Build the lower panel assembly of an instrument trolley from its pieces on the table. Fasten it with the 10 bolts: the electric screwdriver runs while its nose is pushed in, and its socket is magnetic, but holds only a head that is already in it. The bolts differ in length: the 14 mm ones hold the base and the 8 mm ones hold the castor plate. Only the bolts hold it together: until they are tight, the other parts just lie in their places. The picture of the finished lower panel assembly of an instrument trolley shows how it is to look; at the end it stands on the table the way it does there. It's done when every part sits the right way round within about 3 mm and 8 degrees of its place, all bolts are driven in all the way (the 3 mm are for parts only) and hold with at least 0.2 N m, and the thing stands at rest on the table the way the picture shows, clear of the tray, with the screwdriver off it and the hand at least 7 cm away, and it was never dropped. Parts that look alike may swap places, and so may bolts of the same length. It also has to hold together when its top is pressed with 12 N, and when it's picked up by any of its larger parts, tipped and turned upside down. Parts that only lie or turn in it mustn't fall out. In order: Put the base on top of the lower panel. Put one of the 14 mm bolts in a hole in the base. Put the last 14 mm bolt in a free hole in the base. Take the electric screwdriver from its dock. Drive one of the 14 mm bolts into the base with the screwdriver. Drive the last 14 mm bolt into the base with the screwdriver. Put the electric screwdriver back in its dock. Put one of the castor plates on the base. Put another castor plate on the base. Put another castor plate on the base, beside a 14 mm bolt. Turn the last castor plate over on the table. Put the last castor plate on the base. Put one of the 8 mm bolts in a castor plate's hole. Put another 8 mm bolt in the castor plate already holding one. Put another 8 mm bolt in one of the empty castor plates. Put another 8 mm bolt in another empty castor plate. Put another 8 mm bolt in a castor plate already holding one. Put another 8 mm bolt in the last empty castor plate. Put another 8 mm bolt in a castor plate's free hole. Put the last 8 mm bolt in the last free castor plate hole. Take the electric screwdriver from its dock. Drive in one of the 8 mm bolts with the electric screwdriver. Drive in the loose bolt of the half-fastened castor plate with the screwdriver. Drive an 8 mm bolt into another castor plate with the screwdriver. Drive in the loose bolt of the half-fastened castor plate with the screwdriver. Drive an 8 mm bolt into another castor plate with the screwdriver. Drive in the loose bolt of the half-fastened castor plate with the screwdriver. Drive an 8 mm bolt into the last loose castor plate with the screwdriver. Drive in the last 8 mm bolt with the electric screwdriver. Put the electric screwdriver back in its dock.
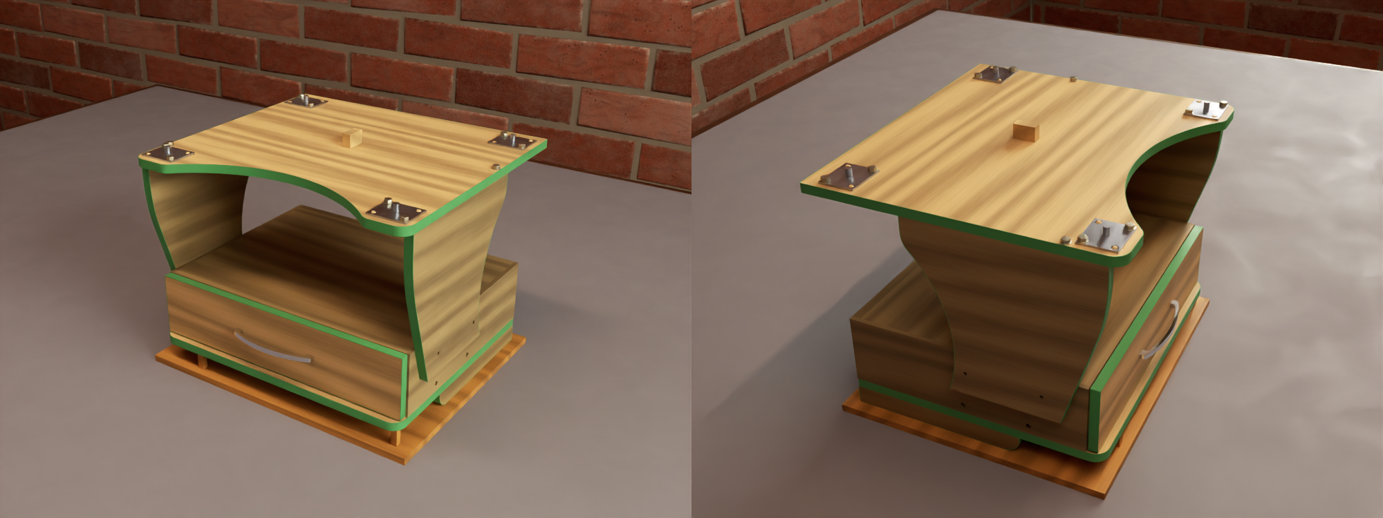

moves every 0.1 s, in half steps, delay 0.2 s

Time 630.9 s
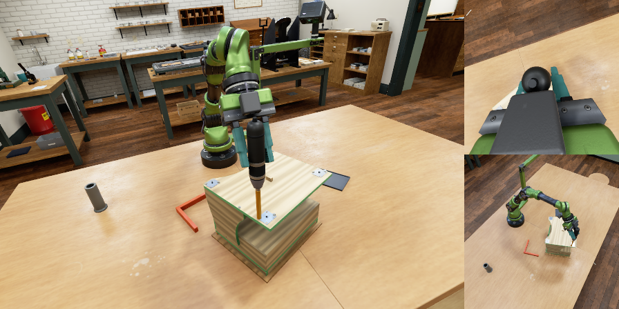C530 R508561348513585448402501478036e486531452

R500514497
hold
hold
hold
hold
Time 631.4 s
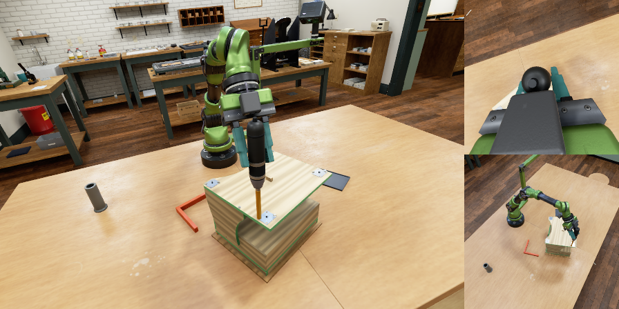C530 R508561348513584448402501478036e486531452

hold
hold
hold
hold
hold
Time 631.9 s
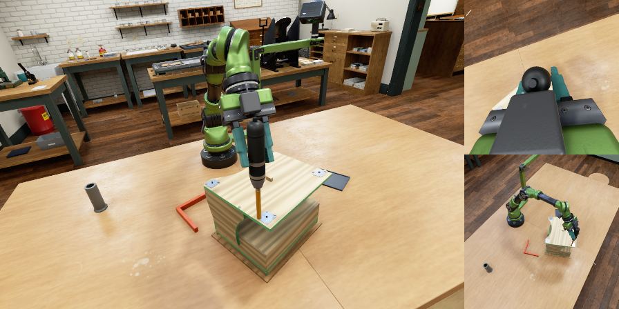C530 R508561348513584448402501478036e486531452

hold
hold
hold
hold
hold
